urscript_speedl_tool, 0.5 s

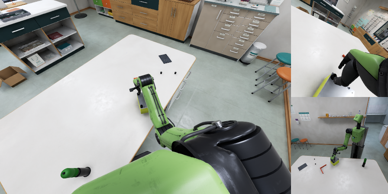R -55 607 468, 0 100 0, -38 0 92, 18, tips 15 24 124, 15 71 126, 7 44 72, -10 41 66. Base. Head -22 56. Camera 1505, 0 83 56, 100 0 0

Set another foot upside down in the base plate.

speedl(in_tool([-0.001, 0.000, -0.042, 0.00, 0.00, 0.00]), a=5)
rq_move(206)
set_thumb([0.000, 0.000, 0.000])
set_index([0.000, 0.000, 0.000])
set_middle([0.000, 0.000, 0.002])
set_ring([0.000, 0.000, 0.000])
set_base([0.000, 0.000, 0.000])
set_head([0.00, 0.00])
